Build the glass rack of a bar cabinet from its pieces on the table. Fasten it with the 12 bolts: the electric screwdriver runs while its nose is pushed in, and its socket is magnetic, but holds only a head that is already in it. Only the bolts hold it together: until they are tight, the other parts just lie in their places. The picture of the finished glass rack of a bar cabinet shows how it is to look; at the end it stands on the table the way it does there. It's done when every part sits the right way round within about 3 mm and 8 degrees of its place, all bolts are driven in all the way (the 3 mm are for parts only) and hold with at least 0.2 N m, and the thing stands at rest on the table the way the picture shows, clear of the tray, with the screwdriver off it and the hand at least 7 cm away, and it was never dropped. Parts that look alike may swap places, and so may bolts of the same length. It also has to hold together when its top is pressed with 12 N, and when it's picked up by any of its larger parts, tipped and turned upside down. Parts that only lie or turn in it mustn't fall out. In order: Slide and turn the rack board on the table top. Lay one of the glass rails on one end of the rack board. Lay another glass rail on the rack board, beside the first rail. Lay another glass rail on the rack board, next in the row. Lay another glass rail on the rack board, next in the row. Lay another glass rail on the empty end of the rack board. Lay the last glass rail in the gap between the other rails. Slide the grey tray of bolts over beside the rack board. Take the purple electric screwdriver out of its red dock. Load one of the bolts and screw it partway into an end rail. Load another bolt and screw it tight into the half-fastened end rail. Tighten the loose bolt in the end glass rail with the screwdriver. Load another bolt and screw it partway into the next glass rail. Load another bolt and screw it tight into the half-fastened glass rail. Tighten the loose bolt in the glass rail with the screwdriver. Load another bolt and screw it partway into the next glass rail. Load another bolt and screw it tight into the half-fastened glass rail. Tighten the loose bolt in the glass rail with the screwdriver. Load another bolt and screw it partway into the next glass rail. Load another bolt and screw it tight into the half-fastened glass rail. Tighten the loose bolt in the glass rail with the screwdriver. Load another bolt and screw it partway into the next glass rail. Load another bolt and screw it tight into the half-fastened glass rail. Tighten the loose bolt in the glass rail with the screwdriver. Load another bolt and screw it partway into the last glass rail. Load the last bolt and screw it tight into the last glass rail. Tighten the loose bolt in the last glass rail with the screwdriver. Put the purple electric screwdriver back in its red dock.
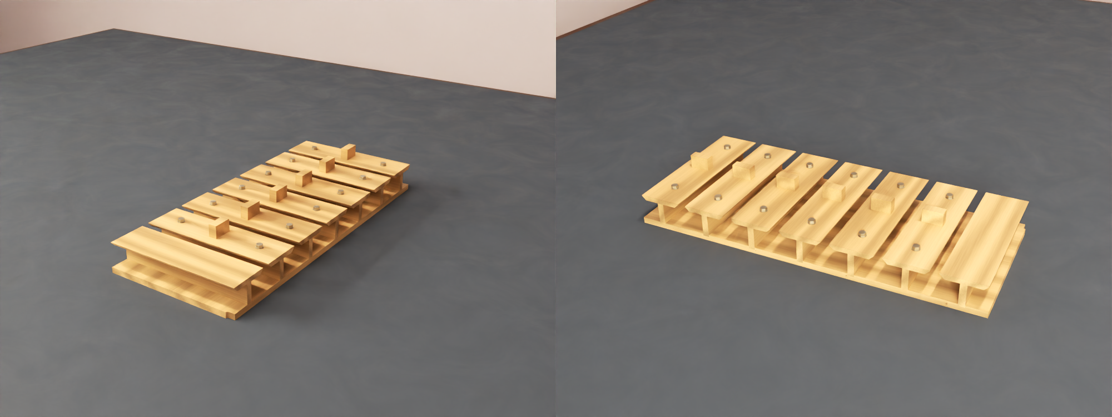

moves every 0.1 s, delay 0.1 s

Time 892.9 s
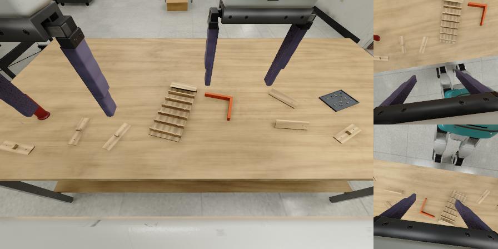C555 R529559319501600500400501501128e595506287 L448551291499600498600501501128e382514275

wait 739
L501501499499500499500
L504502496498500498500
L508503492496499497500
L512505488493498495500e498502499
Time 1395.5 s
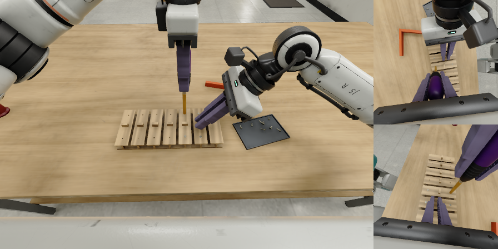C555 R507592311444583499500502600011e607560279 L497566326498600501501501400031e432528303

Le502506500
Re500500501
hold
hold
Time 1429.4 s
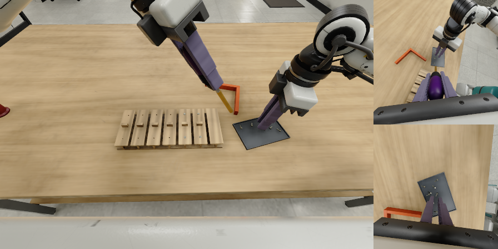C555 R555599316493600503475501403011e619548270 L513554314553585499545471416031e409528297

R501511500
R500507500
R500504500
R500501500500500500497
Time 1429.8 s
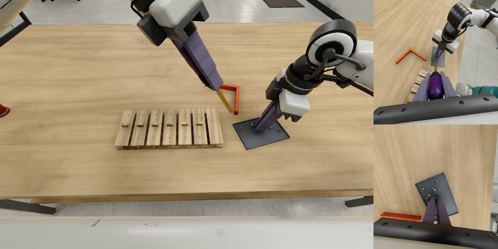C555 R556602316493600503474501404008e620549270 L513554314553585499545471416031e409528297

hold
R500501499500500500497
hold
hold
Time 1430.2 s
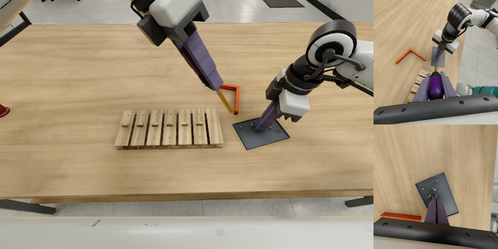C555 R556602316493600503473501404002e620549270 L513554314553585499545471416031e409528297

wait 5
Re497511500
hold
hold
hold
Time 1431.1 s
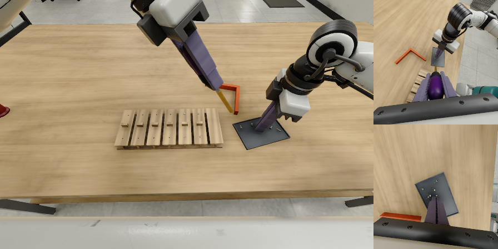C555 R556602316493600503473501404002e619552270 L513554314553585499545471416031e409528297

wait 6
R500499500
R500496500
R501492501502495500500
R501490501505490500500
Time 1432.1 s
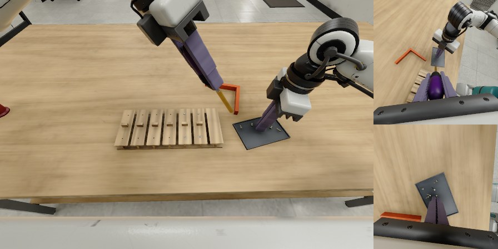C555 R556601316493600503474501403002e619552270 L513554314553585499545471416031e409528297

R502491501508483499500
R503494502510476498500
R504497503512471498500
R503499503513468499500
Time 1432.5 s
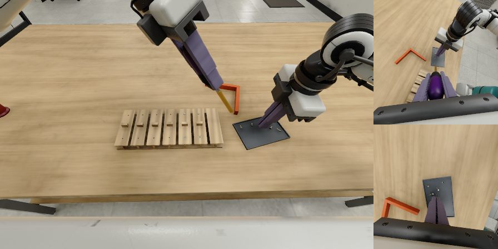C555 R556598317492599514504514401002e622550267 L513554314553585499545471416031e409528297

R503499502514467499500
R502499502514467498500
R501498502514467498500
R501498501514467499500
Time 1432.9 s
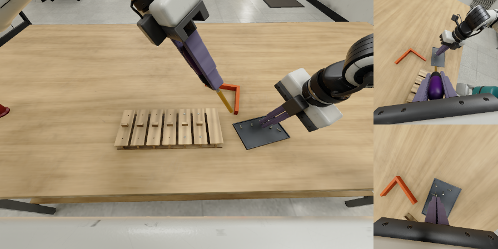C555 R557597317483594530555535424002e629547254 L513554314553585499545471416031e409528297

R502499500514467499500
R501499500514467498500
R501499500514466498500
R501499500515466499500
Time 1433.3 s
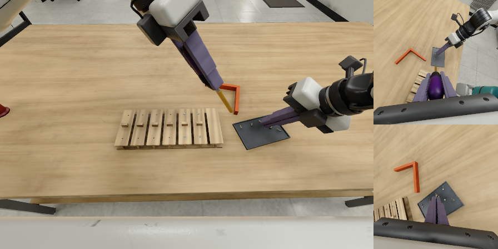C555 R557597317470588537582544463002e633543243 L513554314553585499545471416031e409528297

R502498500515467499500
R502498499514467498500
R501499498514466498500
R501499498514466498500
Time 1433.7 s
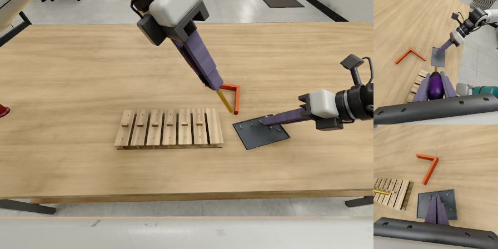C555 R558596316453581535588544516002e636537233 L513554314553585499545471416031e409528297

R501499497515467498500 L504500500
R501499497515466498500 L510500500
R502499496514466498500 L521502500
R502499496514466498500 L532504500
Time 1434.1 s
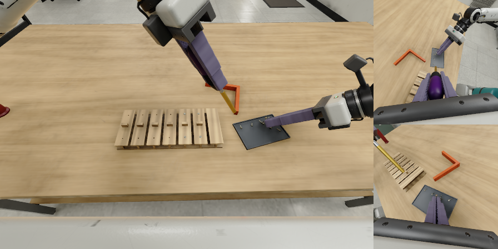C555 R560596315439575525568533566002e636536231 L516554314553585499545471416031e411528298

R503500496514466498500 L540505500
R503500496514467498500 L543506501
R503500496514469498500 L539508501
R503500497512473498500 L531510501
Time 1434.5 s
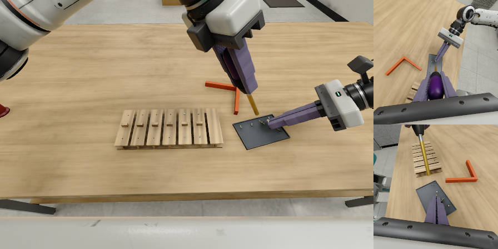C555 R561596313433573509527514595002e635540236 L533557314552585499545471416031e425527301

R503500498509480498500e497505513 L520509500
R502500498506487499500 L510506500
R501500499503493499500 L503502500
hold
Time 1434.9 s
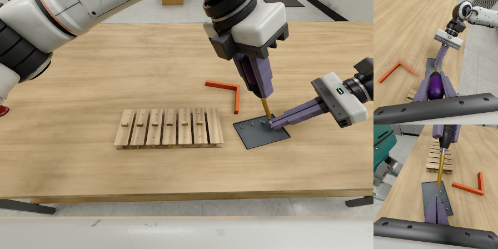C555 R563596312433574499500502600002e634543242 L541560314553585499545471416031e434528303

R500500500
hold
hold
L500500500
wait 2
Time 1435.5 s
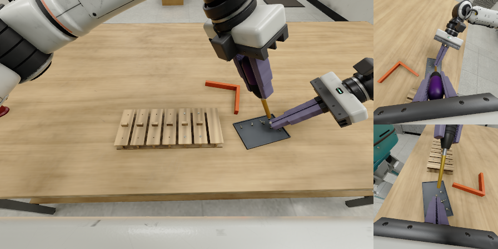C555 R563596312433575499500502600002e634543242 L541560314553585499545471416031e434528303

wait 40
L501501499
L502504499
L505508499
L506510499
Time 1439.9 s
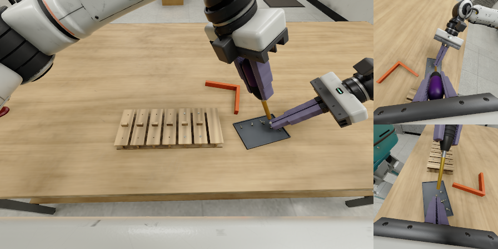C555 R563596312433575499500502600002e634543242 L542562314553585500545471416031e434529303

L506510499
L505507500
R500499500 L503504500
L502502499501501500500
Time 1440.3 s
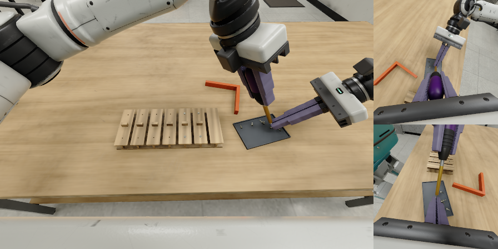C555 R563596312433575499500502600002e634543242 L544566313553585499545471416031e436531303

L501501499506509500500
L500500500511517500500
L500500500513520500500
L500500500513520500500
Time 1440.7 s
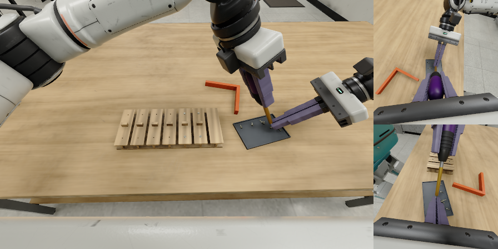C555 R563595312434575499500502600002e634543242 L545566313553585500530481407031e436531303

L500500500514520500500
L500499500514521500500
L500499500514521500500
L500499500514520500500
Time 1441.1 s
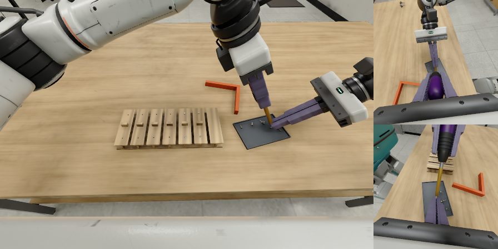C555 R563595312433575499500502600002e634543242 L545566313553585501499502400031e437532303

L500499500514520500500
L500499500513520500500
L500499500513521500500
L500499500513519500500
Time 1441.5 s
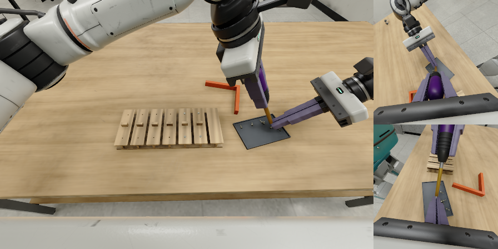C555 R563595312433575499500502600002e634543242 L545566313554584502465524409031e437533303

L500500500508512500500
L500500500502503500500
L500500500495492500500
L500500500489483500500
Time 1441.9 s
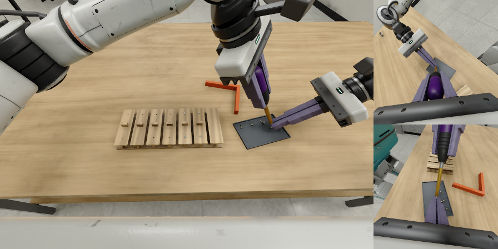C555 R563595312433575499500502600002e634543242 L545566313554584502458529414031e437533303

L500500500486479500500
L500500500486479500500
L500500500487479500500
L500500500487479500500
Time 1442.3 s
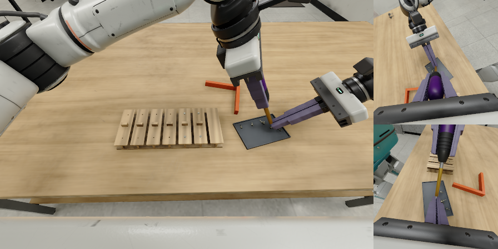C555 R563596312434575499500502600001e634543242 L545567313553585502490508401031e437533303

L500499500486480500500
L500499500486480500500
L500500500487479500500
L500500500487479500500
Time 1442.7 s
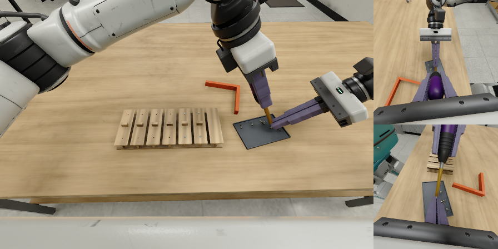C555 R563595312433575499500502600001e634543242 L545567313553585500518490402031e437534303

L500500500486480500500
L500500500487481500500
L500499499492488500500
L500499500
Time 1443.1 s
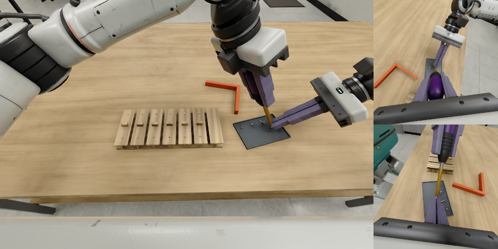C555 R563595312433575499500502600001e634543242 L545567313553585500545471416031e437534303

hold
hold
Le522547495
hold
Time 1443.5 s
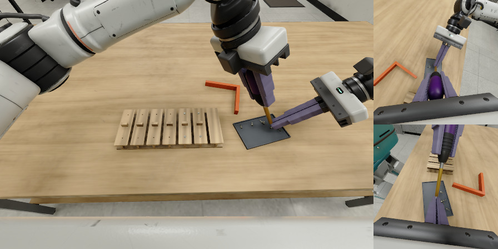C555 R563596312433575499500502600001e634543242 L545567313552585500545472415031e441542302

L500502500
L500500500
hold
hold
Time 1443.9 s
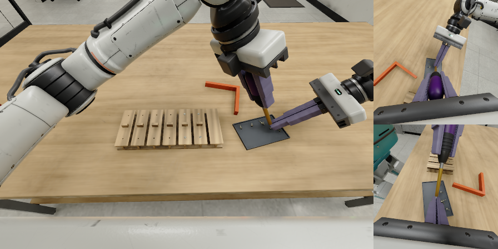C555 R563596312433575499500502600001e634543242 L545568313553585499545471416031e443547302

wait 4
R500501500500500500514
R500501500500500500510
hold
R500500500
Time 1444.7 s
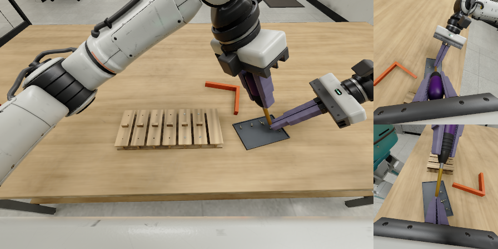C555 R563596312433575499500502600013e634543242 L545568313553585499545471416031e443547302

hold
L499499500
L499498500
L497495500
L494491500
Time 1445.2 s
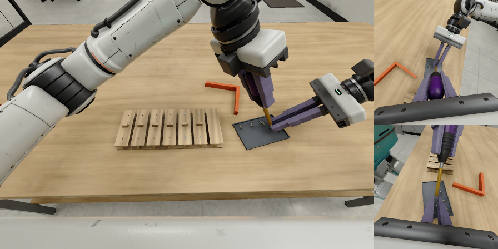C555 R563596312433575499500502600011e634543242 L545567313553585499545471416031e443547302

R499498500 L487485499500500501500
R497494500 L480480498501502502500
R492486500 L472480497503505505500
R485480500 L465485495504507509500
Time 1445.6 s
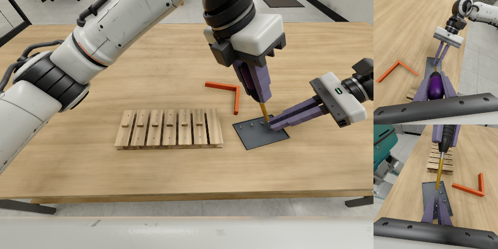C555 R562595312433575499500502600011e633543242 L540562313552586499545472415031e440544302

R474479501500500499500 L460489493505509511500
R464484502500500498500 L458493492505511513500
R456492502500500498500 L457495492505512514500
R452498502500500498500 L458495492504512514500
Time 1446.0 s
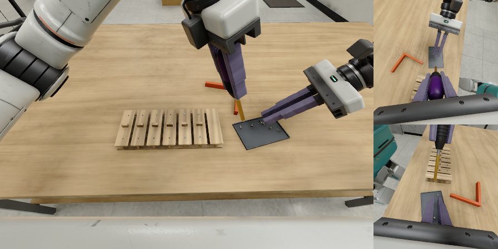C555 R552587313435576499500502600011e632544248 L523557310538593500536485408031e434537303

R450500503500500497500 L458496492503513514500
R449500503500500497500 L458497492503513514500
R450500503500500497500 L458497492503513514500
R450500503501500497500 L459498492502512514500
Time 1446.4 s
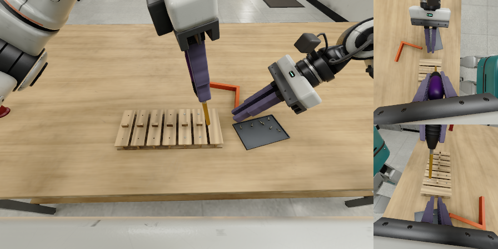C555 R530587314438579498500502600011e624550264 L505555307518598500520497402031e429531302

R450500503501500497500 L463502493501511512500
R451501503500500498500 L470505495501509510500
R455501503500500498500 L481511497500506507500
R462503502501500498500 L491514498500503504500
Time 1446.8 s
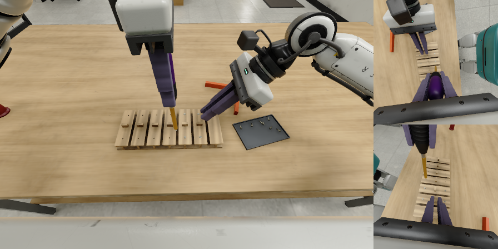C555 R508587315442582498500502600011e610552280 L489556304501600502504502400031e421524300

R474505501 L496513499
R486508501500501500500 L499508500
R495509500500501500500
R499509500 L501501500
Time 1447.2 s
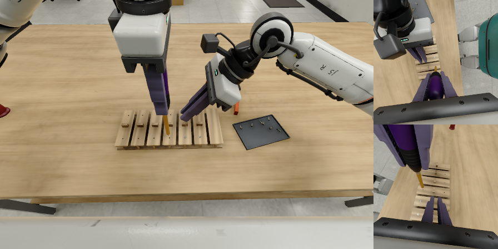C555 R496590316444583498500502600011e600553288 L486561304497600502501502400031e419526300

R500507500
R500505500 L500499500
hold
hold
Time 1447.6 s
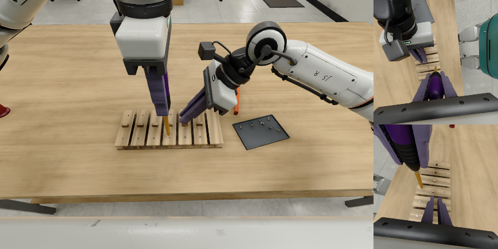C555 R496592316444583499500502600012e600554287 L486562304497600502501502400031e419526300

hold
hold
Re491522498
hold
hold
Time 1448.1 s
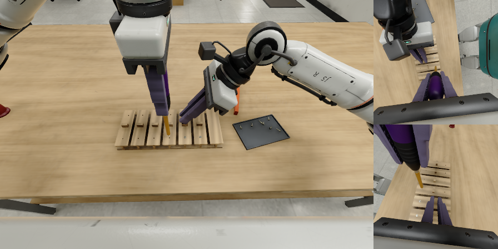C555 R496592316444583499500502600011e598559287 L486561304497600502501502400031e419526300

hold
hold
hold
hold
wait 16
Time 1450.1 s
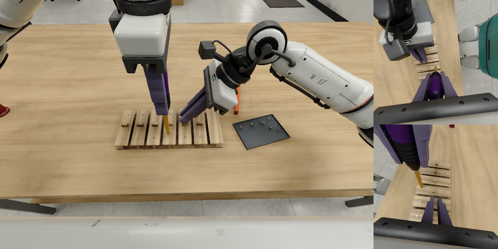C555 R496592316444583499500502600011e598559287 L486561304497600502501502400031e419526300

hold
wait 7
L500500500
L500501499
L501503499
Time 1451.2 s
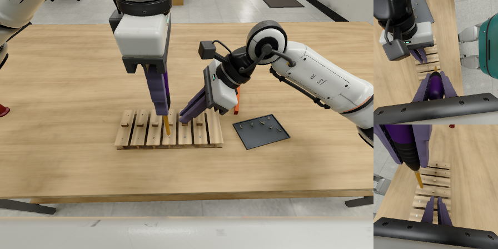C555 R496592316444583499500502600011e598559287 L486562304497600502501502400031e419526300

L501503500
L500502500
L500502500
L500502500
